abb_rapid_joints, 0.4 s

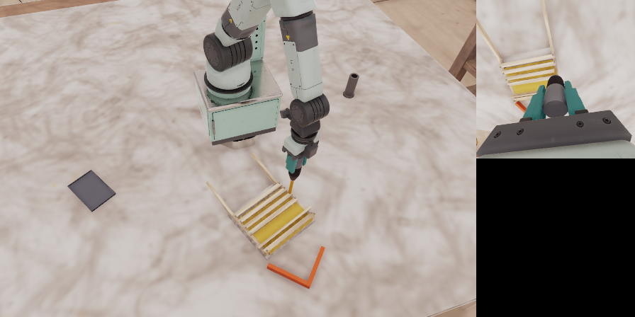R joints -19 26 -3 128 1 26 -6, 351 73 192, -1 -1 -100, -37 93 -1, 36. Camera 901 -280 1010, -59 19 -78, 30 95 0
MoveAbsJ [-19.0,26.2,-2.8,128.3,1.4,26.1,-6.4], vmax, fine, tool0;
g_MoveTo 36.0;

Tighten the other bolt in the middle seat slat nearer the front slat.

MoveAbsJ [-17.8,25.6,-2.0,128.2,2.0,26.8,-7.5], vmax, fine, tool0;
g_MoveTo 0.2;
